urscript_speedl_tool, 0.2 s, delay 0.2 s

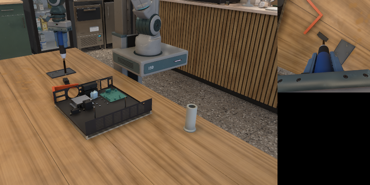R -394 337 1266, 0 100 0, -95 0 32, 32. Base. Camera 1304, 0 43 90, 100 0 0

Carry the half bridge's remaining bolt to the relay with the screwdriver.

speedl(in_tool([0.117, -0.172, -0.060, -0.02, 0.00, -0.77]), a=5)
rq_move(254)
set_base([0.000, 0.000, 0.00])
